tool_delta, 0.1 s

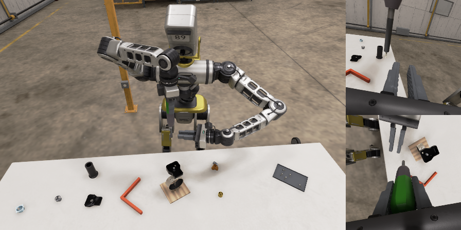R -24 515 635, 0 100 -1, 22 0 -97, 30. L 18 696 662, -97 11 21, 22 3 98, 16. Base. Camera 944, -2 65 76, 100 3 0

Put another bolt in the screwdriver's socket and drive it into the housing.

R491541513500500511471 L494491459508493507500 B500500500
